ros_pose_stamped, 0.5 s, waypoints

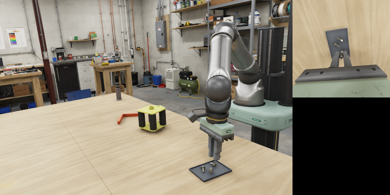R 604 273 51, 3 -4 -100, -16 -99 4, 13. Base. Camera 1106 738 426, -48 -85 -24, -86 50 -7
pose: {position: {x: 0.6038, y: 0.2733, z: 0.0509}, orientation: {x: 0.997, y: -0.078, z: 0.016, w: 0.021}}
gripper: {position: 0.0134}
base: {forward: 0.0000, left: 0.0000, turn_left: 0.000}

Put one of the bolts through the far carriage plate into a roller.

pose: {position: {x: 0.6050, y: 0.0822, z: 0.1218}, orientation: {x: 0.929, y: -0.287, z: 0.171, w: 0.156}}
gripper: {position: 0.0000}
